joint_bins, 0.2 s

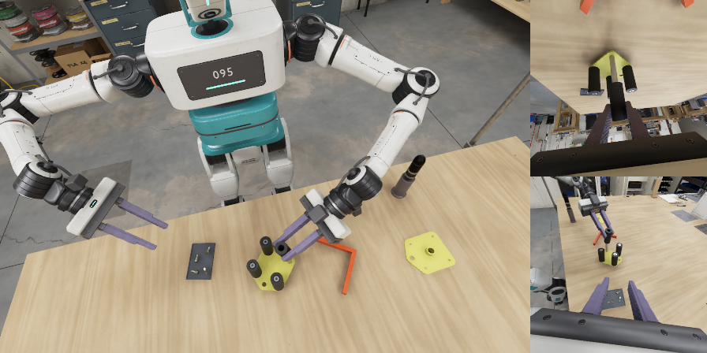R joints 55 88 -56 121 -66 51 -38, 431 -245 239, 34 62 -70, 87 -48 0, 44. L joints 66 51 -82 101 -69 34 -47, 509 49 155, 23 -80 -55, 96 27 1, 32. Torso joints 363. Base. Camera 712 32 799, -56 2 -83, 19 98 -11

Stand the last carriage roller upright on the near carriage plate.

128 128 128 128 128 128 128 87 127 130 128 130 128 128 127 0 128 128 128 128
